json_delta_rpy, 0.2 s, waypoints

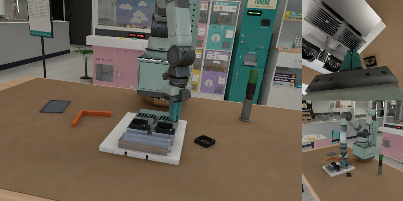R 376 94 81, -1 0 -100, -74 67 0, 6. Camera 1210 152 428, -93 -17 -33, -20 98 7

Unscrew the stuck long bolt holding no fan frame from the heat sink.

{"arm": {"position": {"x": 0.0, "y": 0.0, "z": -0.5}, "rotation": {"roll": 0.0, "pitch": 0.0, "yaw": 5.0}, "grip": 0.00}}
